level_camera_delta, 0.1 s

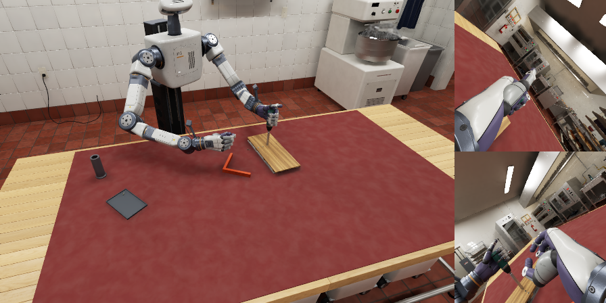R 27 680 1055, 86 1 52, 49 -33 -81, 6, tips 18 32 107, 18 62 107, 6 43 74, -10 40 66, -21 39 60. L 190 625 1095, -22 -4 -98, -98 5 21, 0, tips 66 -95 79, 22 -45 77, 5 -42 76, -11 -40 75, -29 -45 76. Base. Camera 833, 0 59 81, 100 0 0

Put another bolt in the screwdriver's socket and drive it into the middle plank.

R501501499500500500499t500500500i500500500m500500500r500500500l500500500 L501509500500500500500t498499500i500500496m500499495r500499497l500500499 B500500500
